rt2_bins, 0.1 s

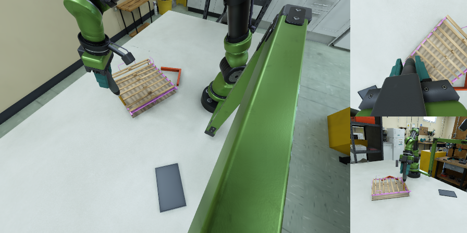R 386 289 218, 27 15 -95, 47 -88 0, 34. Camera 12 444 528, 23 -41 -88, -87 -49 0

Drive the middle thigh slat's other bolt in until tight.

0 128 128 127 128 128 128 255
